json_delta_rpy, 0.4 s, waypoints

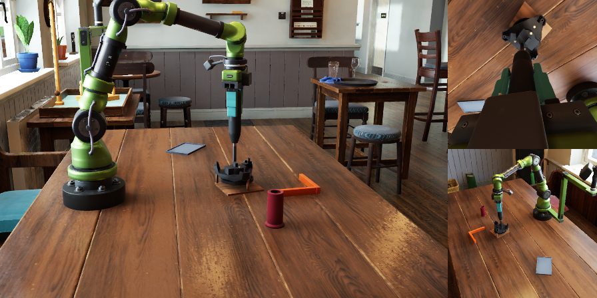R 406 80 228, 0 0 -100, -45 -89 0, 36. Camera 201 -1313 489, 12 96 -26, 99 -12 0

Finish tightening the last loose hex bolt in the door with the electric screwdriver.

{"arm": {"position": {"x": -10.7, "y": -2.0, "z": -2.0}, "rotation": {"roll": 0.5, "pitch": -3.6, "yaw": 0.0}, "grip": 0.00}}
